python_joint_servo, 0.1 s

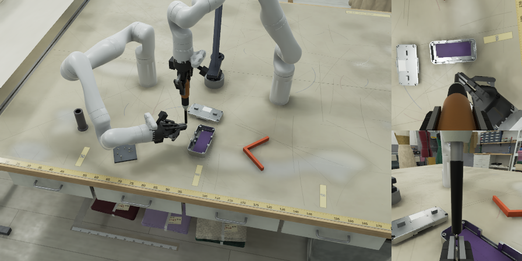R joints -19 80 -47 76 -16 78 -54, 435 -65 102, -62 74 -25, 77 64 0, 2. L joints 55 30 16 66 -8 85 -119, 420 -46 312, 0 0 -100, 98 -19 0, 36. Camera 1592 258 1328, -68 -15 -72, -21 98 -1
right.servo_j([-0.335, 1.396, -0.822, 1.326, -0.278, 1.361, -0.944])
right.gripper.move(0.002)
left.servo_j([0.963, 0.521, 0.287, 1.158, -0.141, 1.484, -2.076])
left.gripper.move(0.036)

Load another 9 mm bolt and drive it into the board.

right.servo_j([-0.334, 1.396, -0.823, 1.324, -0.279, 1.365, -0.944])
right.gripper.move(0.000)
left.servo_j([0.965, 0.520, 0.288, 1.160, -0.138, 1.482, -2.078])
left.gripper.move(0.000)
